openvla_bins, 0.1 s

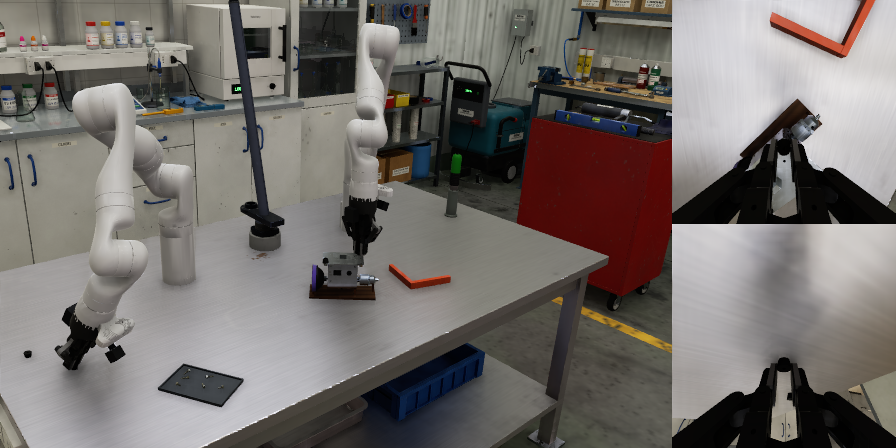R -559 285 1351, -48 71 51, -43 31 -85, 15. L 67 59 1719, -4 93 36, 71 28 -65, 14. Camera 804, 4 -93 -36

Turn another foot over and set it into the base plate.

129 121 126 128 128 128 1 128 128 128 128 128 128 91
